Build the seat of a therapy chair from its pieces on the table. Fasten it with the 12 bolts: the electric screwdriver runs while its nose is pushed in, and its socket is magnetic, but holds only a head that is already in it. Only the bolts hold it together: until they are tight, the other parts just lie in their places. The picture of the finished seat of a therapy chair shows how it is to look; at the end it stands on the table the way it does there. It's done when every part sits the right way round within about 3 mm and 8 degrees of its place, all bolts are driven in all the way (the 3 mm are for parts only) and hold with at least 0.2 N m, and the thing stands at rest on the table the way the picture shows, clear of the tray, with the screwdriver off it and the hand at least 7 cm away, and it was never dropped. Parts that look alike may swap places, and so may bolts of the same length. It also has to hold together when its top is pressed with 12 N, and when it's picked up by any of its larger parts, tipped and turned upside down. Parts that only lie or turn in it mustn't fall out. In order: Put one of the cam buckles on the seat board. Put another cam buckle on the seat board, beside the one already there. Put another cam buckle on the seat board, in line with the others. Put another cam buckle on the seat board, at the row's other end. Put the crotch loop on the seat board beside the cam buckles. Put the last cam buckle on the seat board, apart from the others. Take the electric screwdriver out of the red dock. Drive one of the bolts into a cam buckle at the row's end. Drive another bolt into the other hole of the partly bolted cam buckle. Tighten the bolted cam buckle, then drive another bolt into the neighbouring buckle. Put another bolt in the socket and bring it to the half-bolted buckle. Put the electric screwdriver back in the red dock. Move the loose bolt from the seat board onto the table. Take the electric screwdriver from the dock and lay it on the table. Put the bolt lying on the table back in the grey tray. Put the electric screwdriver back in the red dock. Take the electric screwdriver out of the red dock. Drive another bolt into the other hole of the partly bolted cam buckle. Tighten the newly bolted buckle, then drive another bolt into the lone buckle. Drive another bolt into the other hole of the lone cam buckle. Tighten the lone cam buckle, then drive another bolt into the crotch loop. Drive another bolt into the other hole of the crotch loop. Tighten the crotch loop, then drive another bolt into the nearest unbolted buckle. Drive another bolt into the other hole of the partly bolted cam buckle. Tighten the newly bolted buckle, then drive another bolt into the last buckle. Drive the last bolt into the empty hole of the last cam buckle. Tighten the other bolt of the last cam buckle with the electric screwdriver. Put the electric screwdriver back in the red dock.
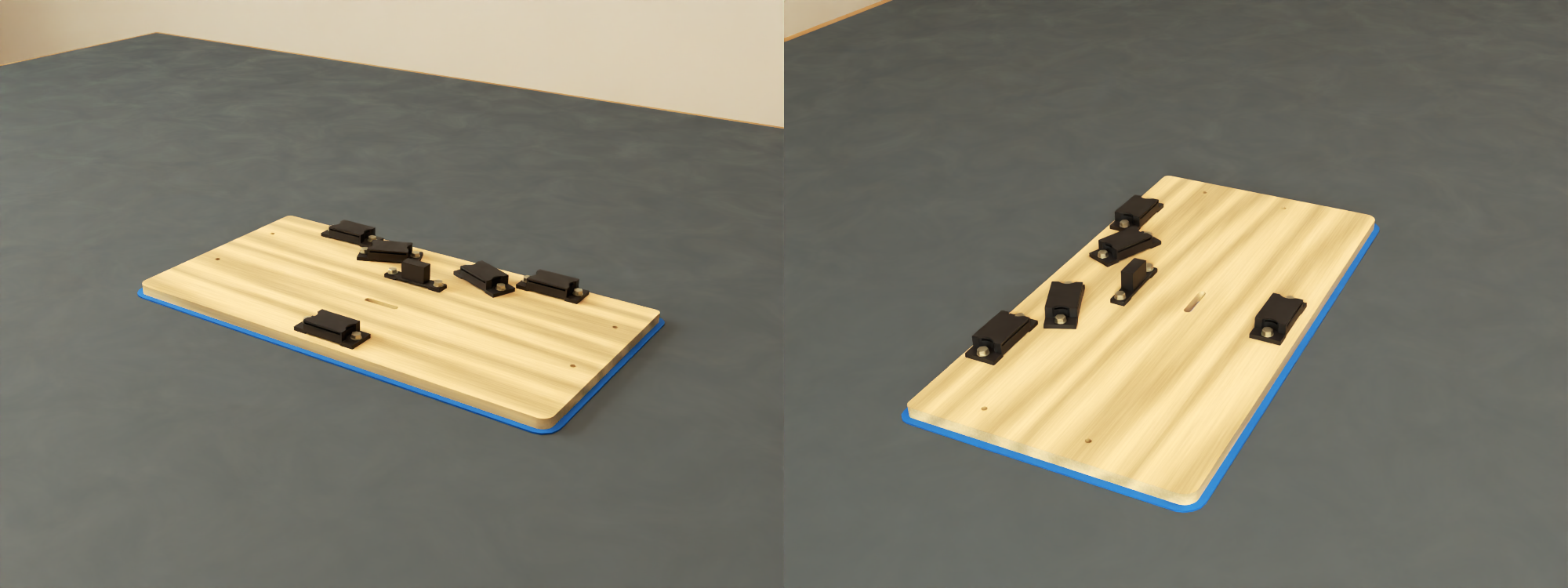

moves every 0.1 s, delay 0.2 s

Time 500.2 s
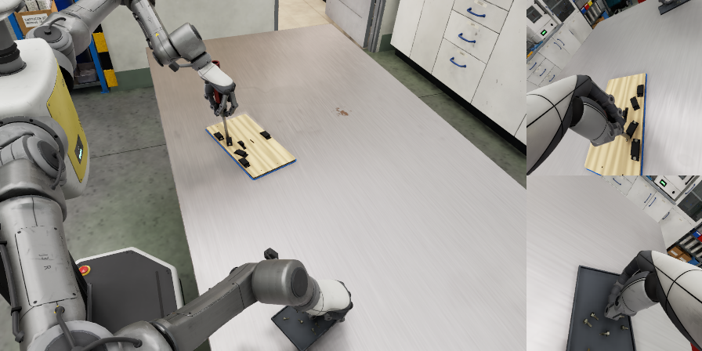C542 R533698355499600504597500525000t519545622i520557623m507548570r489546562e443620293 L466668508495600500408496538002t517460633i526453631m508430636r489453560e387595581

Rt498504498 L499500500t500461480
Rt498504498 Lt500461480
Rt498504498 L499501500t500461480
Rt498505499 Lt500461480
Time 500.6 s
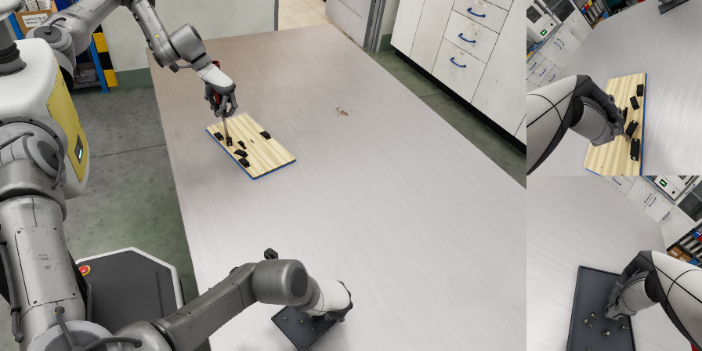C542 R533698355499600504597500525000t519545622i520557623m507548570r489546562e443620293 L466668508495600500408496538002t517460633i526453631m508430636r489453560e387595581

Rt498505499 L499501501t500461480m496531483
Rt498505499 Lt500461480
Rt498504498 Lt500461480
Rt498504498 Lt500461480
